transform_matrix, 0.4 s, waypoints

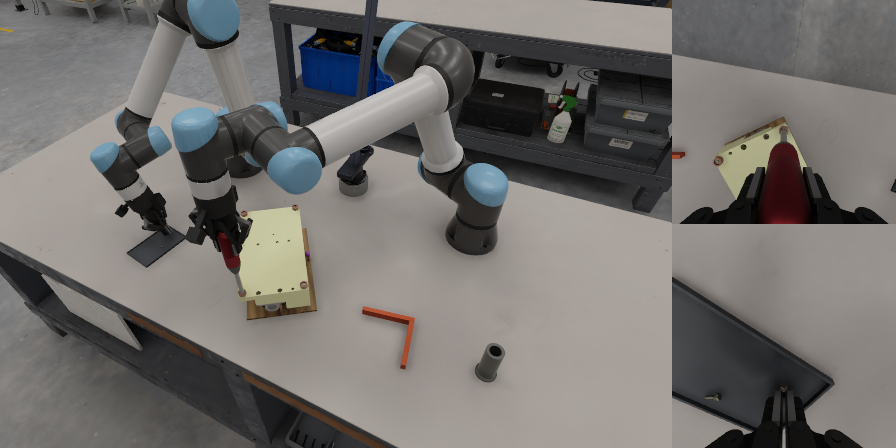R 459 -420 30, -12 23 -97, -89 -46 0, 2. L 589 -16 272, 2 0 -100, 18 -98 0, 33. Camera 1020 484 911, -63 -35 -69, -46 89 -2
right matrix: 0.447 -0.887 -0.119 0.459 -0.856 -0.462 0.231 -0.420 -0.260 -0.001 -0.966 0.030; gripper: 0.002
left matrix: 0.984 0.175 0.015 0.589 0.175 -0.985 0.004 -0.016 0.016 -0.001 -1.000 0.272; gripper: 0.033

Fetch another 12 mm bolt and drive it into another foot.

right matrix: 0.446 -0.887 -0.121 0.459 -0.856 -0.462 0.232 -0.420 -0.261 0.000 -0.965 0.027; gripper: 0.000
left matrix: 0.984 0.175 0.017 0.589 0.175 -0.985 0.003 -0.016 0.017 0.000 -1.000 0.269; gripper: 0.024
